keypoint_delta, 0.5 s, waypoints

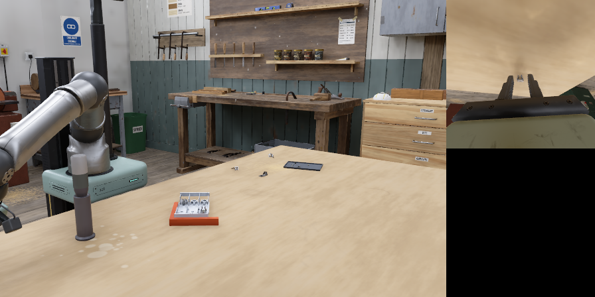R -538 395 758, -43 89 13, -29 0 -96, 30. Base. Camera 430, 0 22 98, 100 0 0

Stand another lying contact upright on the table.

R493512504
